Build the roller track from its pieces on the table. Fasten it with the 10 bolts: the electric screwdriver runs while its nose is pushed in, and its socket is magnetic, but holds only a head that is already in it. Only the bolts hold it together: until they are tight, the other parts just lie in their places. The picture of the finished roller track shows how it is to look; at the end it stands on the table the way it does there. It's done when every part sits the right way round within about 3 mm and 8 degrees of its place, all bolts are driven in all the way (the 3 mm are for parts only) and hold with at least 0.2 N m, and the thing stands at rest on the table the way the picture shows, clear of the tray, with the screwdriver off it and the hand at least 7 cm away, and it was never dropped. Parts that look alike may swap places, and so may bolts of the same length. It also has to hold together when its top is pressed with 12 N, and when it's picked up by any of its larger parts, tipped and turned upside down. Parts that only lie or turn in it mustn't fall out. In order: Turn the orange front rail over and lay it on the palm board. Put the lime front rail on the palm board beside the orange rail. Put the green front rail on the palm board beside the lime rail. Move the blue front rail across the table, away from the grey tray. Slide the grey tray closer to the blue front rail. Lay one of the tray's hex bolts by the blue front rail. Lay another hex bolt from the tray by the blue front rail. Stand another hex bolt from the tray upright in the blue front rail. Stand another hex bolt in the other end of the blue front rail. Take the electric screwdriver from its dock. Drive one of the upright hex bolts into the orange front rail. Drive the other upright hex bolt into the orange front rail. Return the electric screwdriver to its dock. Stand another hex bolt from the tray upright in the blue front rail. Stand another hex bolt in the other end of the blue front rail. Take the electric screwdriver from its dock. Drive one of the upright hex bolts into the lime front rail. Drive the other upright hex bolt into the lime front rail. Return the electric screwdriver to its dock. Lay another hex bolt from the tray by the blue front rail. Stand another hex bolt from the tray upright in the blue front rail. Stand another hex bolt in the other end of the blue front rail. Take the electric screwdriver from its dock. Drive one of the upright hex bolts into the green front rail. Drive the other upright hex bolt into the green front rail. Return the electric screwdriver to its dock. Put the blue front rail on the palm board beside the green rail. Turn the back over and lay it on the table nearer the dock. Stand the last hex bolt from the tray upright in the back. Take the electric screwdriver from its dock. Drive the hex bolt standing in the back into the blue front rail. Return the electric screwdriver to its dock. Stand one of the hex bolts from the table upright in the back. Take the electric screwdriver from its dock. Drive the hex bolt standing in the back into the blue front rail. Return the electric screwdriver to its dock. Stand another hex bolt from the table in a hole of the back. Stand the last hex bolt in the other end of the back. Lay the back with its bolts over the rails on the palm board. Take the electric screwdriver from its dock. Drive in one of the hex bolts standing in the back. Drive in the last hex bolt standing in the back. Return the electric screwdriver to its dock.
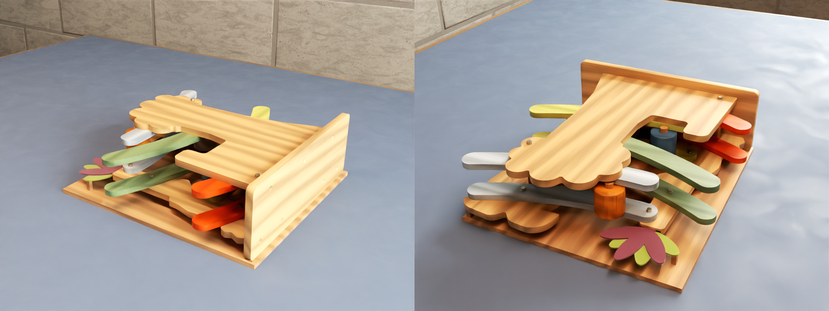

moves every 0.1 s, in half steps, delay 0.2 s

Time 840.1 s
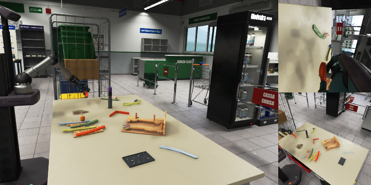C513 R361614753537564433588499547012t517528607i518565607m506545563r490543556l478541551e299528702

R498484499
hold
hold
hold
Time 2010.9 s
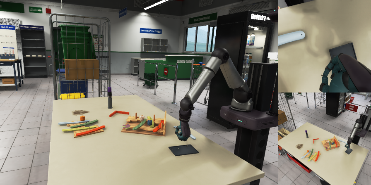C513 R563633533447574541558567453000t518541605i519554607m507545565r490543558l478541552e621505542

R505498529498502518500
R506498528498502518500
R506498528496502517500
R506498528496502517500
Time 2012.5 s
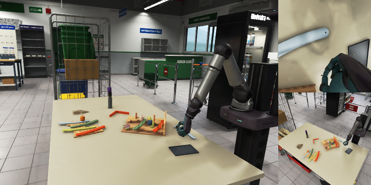C513 R565632551424555535530577443000t518541605i519554607m507545565r490543558l478541552e626499548

R506496523491498511500
R507496522489498510500
R507496522490498508500e494498553
R506496520490496508500
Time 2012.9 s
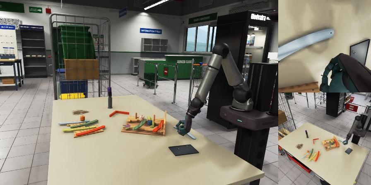C513 R566631554421552531526575440000t518541605i519554607m507545565r490543558l478541552e625498555

R505498518490496508500
R505498518488496507500
R507498519488496507500
R507498519487496506500
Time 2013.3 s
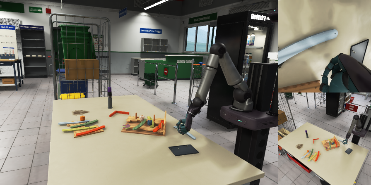C513 R567631557418550526524573436000t518541605i519554607m507545565r490543558l478541552e624498564

R507498519487496506500
R505498518487496506500
R508498517487496506500
R508498517487494506500
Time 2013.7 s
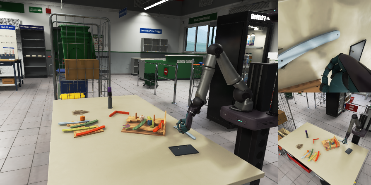C513 R567630560415549521523568431000t518541605i519554607m507545565r490543558l478541552e623499574

R509496515486494503500
R508496517486494503500
R510496518484494502500
R510496518484492502500
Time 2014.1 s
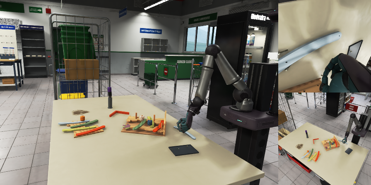C513 R569630563414549514523563426000t518541605i519554607m507545565r490543558l478541552e624500584

R511496517483492501500
R508496517484492499500
R510496518484492499500e522516572
R510498518485492497500
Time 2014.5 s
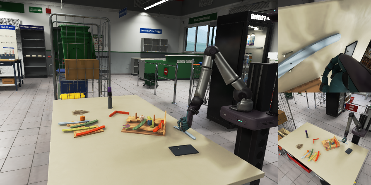C513 R570630565413549506527556422000t518541605i519554607m507545565r490543558l478541552e627502596

R511498517485492497500
R510498514486492496500
R510496514486492496500
R508496513488494497500e514508526
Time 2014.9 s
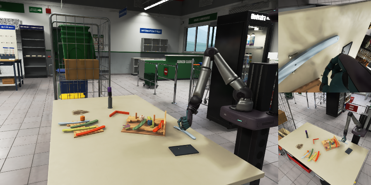C513 R572629568414551497531548418000t518541605i519554607m507545565r490543558l478541552e630504605

R508498510489494495500
R506500509489494495500
R506500509490494493500
R508500510490494493500
